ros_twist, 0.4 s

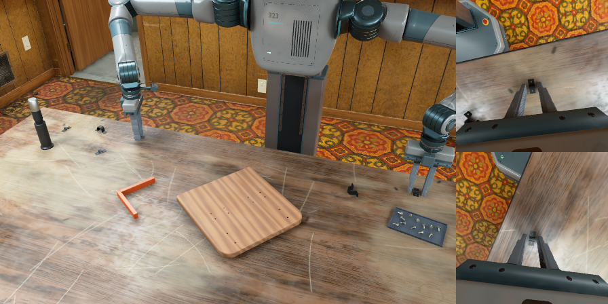R 334 -525 14, 0 0 -100, 95 31 0, 30. L 350 489 14, -1 1 -100, 7 100 1, 30. Base. Camera 1486 259 857, -77 -28 -57, -33 94 -1

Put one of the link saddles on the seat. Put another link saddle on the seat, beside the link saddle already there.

right_twist: {linear: {x: -0.001, y: -0.001, z: 0.001}, angular: {x: 0.00, y: 0.00, z: -0.02}}
right_gripper: {position: 0.000}
left_twist: {linear: {x: 0.000, y: -0.001, z: -0.001}, angular: {x: 0.00, y: 0.00, z: 0.00}}
left_gripper: {position: 0.000}
cmd_vel: {linear: {x: 0.000, y: 0.000}, angular: {z: 0.000}}
